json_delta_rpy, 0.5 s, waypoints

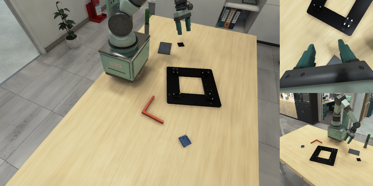R 269 275 226, 39 -22 -89, -53 -85 -2, 62. Camera 394 -654 743, -26 55 -79, 91 42 -1

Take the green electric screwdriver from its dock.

{"arm": {"position": {"x": -137.0, "y": 76.3, "z": 29.4}, "rotation": {"roll": 5.4, "pitch": 9.7, "yaw": -32.8}}}
